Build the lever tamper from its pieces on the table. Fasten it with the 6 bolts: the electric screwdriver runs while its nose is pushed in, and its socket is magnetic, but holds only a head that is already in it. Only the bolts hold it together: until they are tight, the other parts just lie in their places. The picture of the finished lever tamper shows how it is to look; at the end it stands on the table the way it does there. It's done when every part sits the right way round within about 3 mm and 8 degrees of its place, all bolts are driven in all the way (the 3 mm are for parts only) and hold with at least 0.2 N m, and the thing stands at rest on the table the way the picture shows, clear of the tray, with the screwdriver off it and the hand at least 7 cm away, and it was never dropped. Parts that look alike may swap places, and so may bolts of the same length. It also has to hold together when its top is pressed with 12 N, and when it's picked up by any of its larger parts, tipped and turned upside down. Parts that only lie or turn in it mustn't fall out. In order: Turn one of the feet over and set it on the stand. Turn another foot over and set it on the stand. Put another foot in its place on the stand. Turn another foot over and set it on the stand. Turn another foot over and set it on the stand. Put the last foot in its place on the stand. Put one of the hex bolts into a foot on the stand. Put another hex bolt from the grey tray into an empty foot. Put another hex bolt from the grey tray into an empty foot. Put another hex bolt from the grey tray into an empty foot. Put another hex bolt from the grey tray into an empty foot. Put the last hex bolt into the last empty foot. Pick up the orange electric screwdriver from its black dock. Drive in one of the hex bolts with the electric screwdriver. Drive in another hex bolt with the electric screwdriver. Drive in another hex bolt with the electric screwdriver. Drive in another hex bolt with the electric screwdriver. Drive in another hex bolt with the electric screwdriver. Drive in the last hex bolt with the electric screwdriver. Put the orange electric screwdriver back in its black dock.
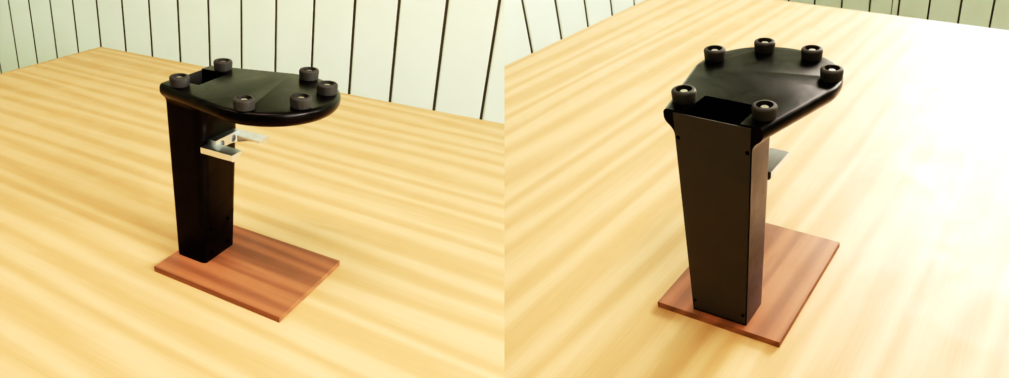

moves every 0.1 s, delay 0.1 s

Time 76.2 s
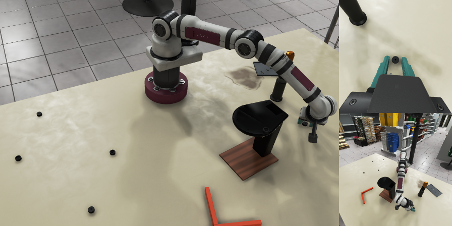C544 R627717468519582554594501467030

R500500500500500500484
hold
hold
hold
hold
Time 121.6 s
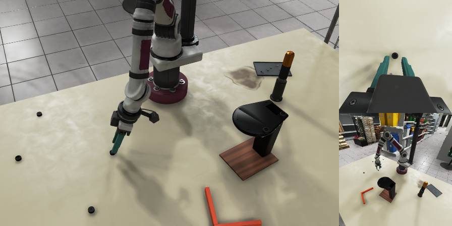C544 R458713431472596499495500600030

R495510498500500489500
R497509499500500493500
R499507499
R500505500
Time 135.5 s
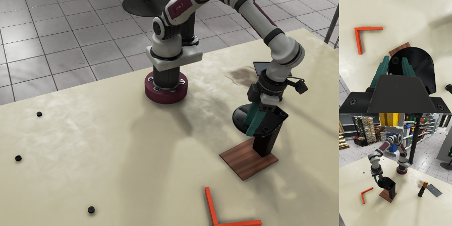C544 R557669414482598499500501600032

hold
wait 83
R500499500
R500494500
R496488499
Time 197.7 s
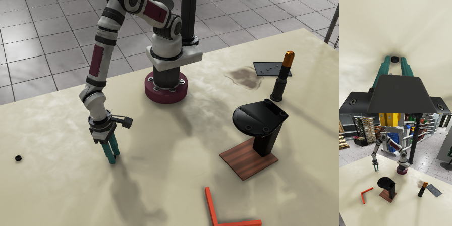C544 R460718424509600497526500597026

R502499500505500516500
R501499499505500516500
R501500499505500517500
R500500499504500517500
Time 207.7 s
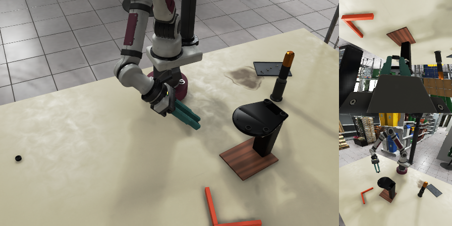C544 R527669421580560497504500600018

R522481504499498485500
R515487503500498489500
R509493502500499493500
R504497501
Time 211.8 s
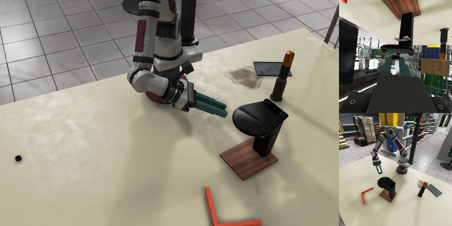C544 R545662423590543499501500600018

R525504499
R516508499
R508510500
R502508501500500500500
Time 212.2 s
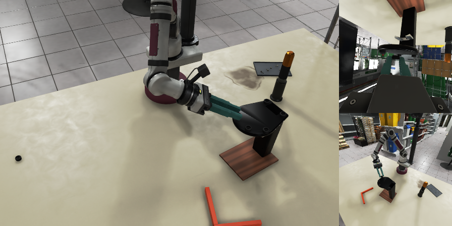C544 R553665423590543499501500600018

R500505501
R500503500
R500502500
R500502500
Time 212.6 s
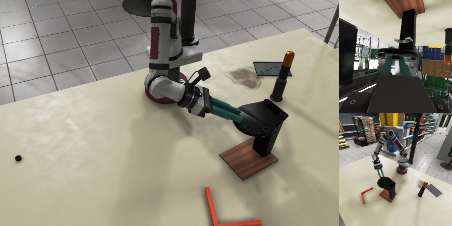C544 R553667423590543499501500600018

R500502500
R500502500
R500502500500500500514
hold
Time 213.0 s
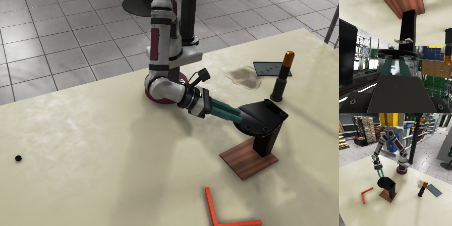C544 R553667423591542499501500600018

R500501500500500500508
hold
hold
hold
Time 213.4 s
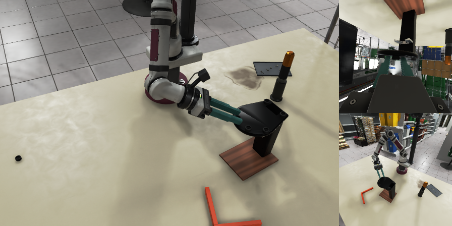C544 R553667423591542499501500600026

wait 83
R500495499
R498490499500500501500
R489491498500500504500
R477496497500500508504
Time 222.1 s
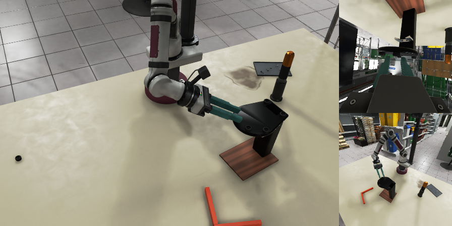C544 R551665423589545499501500600026

R465502496501500512500
R455508496501500515500
R450512496500500518500
R447514495500500519500
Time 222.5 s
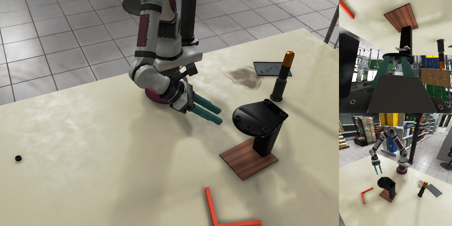C544 R533667421578562499501500600030

R446515495501500519500
R445517495501501520500
R445518495501501520500
R446519496501500519500
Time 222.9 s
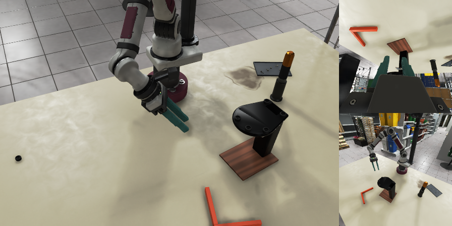C544 R512673419561579498502500600030

R447519495501500519500
R447518494500500519500
R446519494500500519500
R447519493501500519500
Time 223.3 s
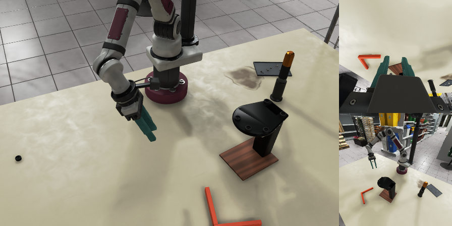C544 R486682416536593499502500600030

R447519494501501518500
R446518496500501517500
R446518498500500517500
R446517498500500517500
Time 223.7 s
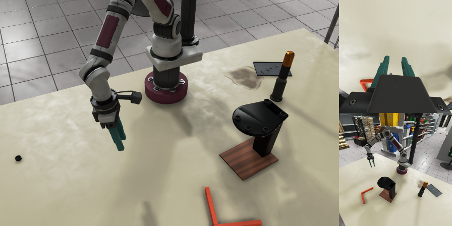C544 R466688413515599499503500600030

R446516499500500516500
R445516500501500515500
R446515502501500515500
R448514503500500515500
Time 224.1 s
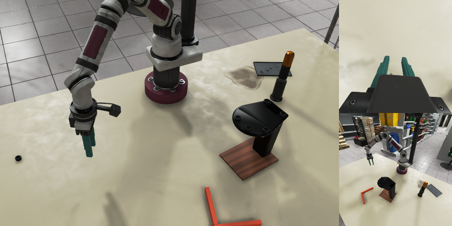C544 R440696413492600500503500600030

R447513504500500515500
R447513505500500514500
R447512507500500514500
R447511509501500514500
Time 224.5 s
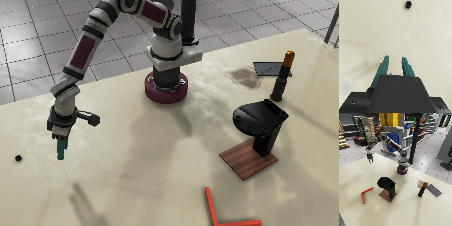C544 R417701415473596500504501600030

R447510511501501513500
R448510511500500513500
R453509511500500512500
R460507511500500510500
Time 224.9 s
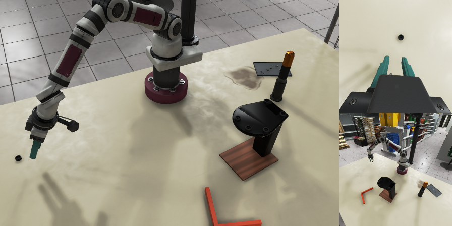C544 R396706419457590501504501600030

R470505509500500507500
R481504506501500505500
R490503503
R496501501
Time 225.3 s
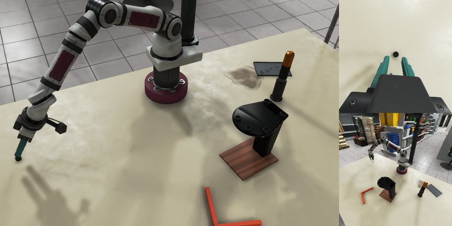C544 R387707422451587502505500600030

hold
hold
hold
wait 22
R499502500500500498500
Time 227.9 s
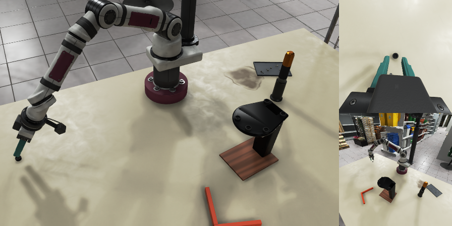C544 R386707422450587502504500600030

R498504501499500495500
R496507501499500491500
R495510501499500487500
R495512500499500485500
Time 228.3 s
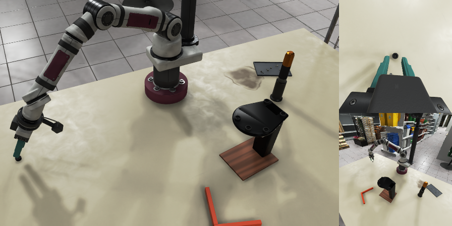C544 R385710422459591502505500600030

R494512500499500484500
R494512500499499487500
R496512500499499491500
R498510500499500495500
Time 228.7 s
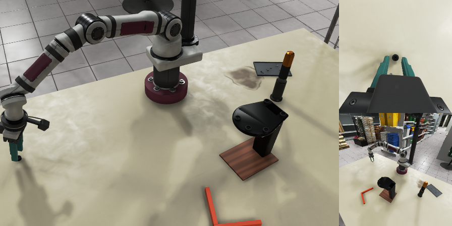C544 R383715423479598501504500600030

R499507500499500498500
R499504500
R499502500
R500502499
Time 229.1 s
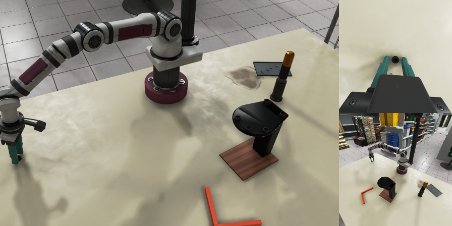C544 R382717423482598500504501600030

R500502499
R500502500
hold
hold
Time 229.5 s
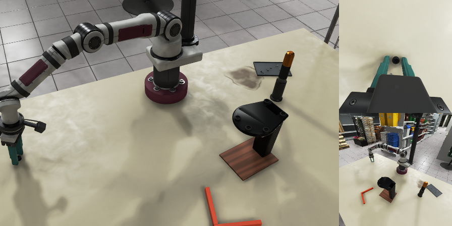C544 R382718422482598500504501600030

R500500500500500500484
hold
hold
hold
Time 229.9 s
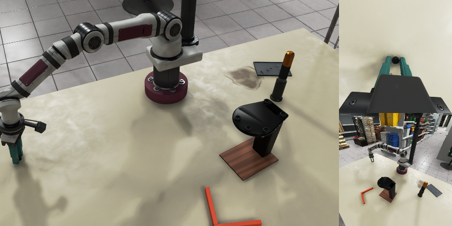C544 R382718422482598500504501600018

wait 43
R500498500
R501493500
R505488499
R515486494
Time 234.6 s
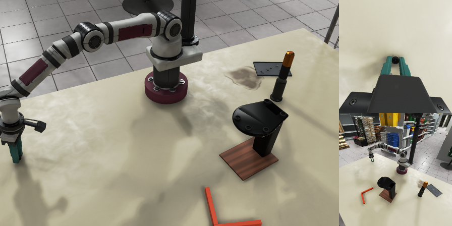C544 R383716422482598500504501600018

R527486490
R538485488
R545483487
R548482487
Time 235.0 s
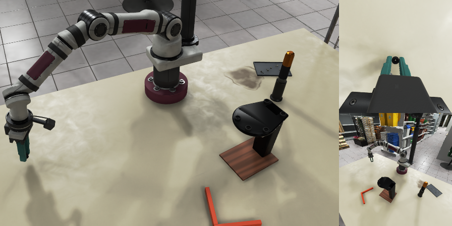C544 R396710418481598500504501600018

R548483487501501498500
R548482487
R549482488
R550483490
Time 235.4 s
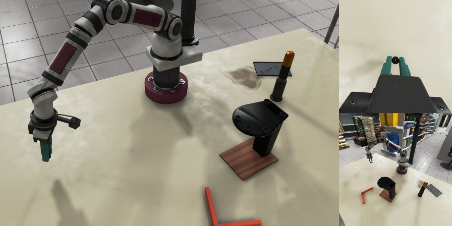C544 R416702413482598500505501600018

R550484493
R550483496500501499500
R549483498
R550483499
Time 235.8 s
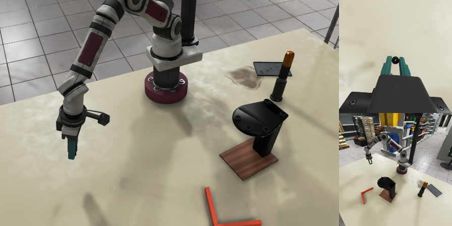C544 R438695411481598500506501600018

R550483501
R550483502
R549483502
R549483504501501499500
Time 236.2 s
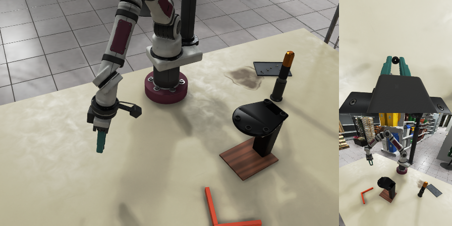C544 R459687412481598500506501600018

R549483506
R550483507
R549483508
R549483509
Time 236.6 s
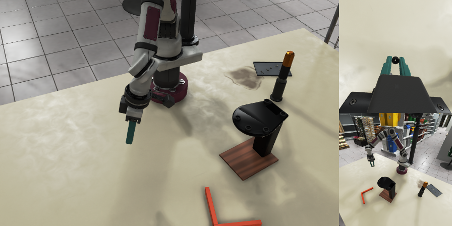C544 R477681414481598500506501600018

R550483509
R549484510501501499500
R549484510
R548484510
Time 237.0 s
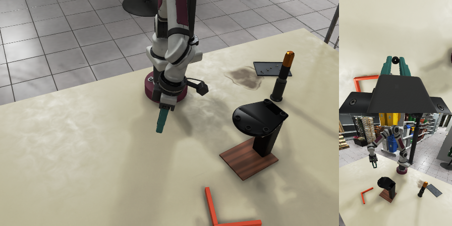C544 R501673419481598500507501600018

R548484510
R548484511
R549485511
R549488511500501499500
